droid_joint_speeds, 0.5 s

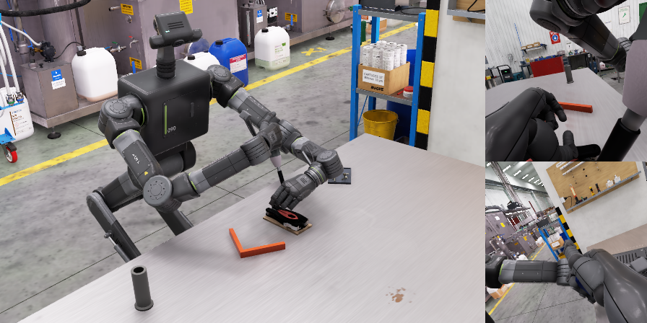R joints 69 12 -46 83 123 -79 8, 397 84 221, -86 35 -36, 31 93 18, 0, tips 54 100 78, 22 44 80, 5 42 80, -11 41 79, -29 51 80. L joints 67 10 -42 52 110 -80 -50, 557 -35 58, -40 -53 -75, -24 85 -47, 7, tips 18 -31 107, 18 -63 108, 6 -43 74, -10 -40 66, -21 -39 59. Torso joints 179. Base. Camera 1614 -1186 973, -64 63 -44, 72 70 -5

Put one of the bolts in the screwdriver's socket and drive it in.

[0.01, 0.01, 0.18, -0.39, 0.41, -0.16, 0.23, 1.00, 0.000, 0.000, 0.000, 0.000, 0.000, 0.000, 0.000, 0.000, 0.000, 0.000, 0.000, 0.000, 0.000, 0.000, 0.000, 0.00, 0.00, 0.00, 0.01, 0.00, 0.00, 0.00, 0.93, 0.000, 0.000, 0.000, 0.000, 0.000, 0.000, 0.000, 0.000, 0.000, 0.000, 0.000, 0.000, 0.000, 0.000, 0.000, -0.001, 0.000, 0.000, 0.000]
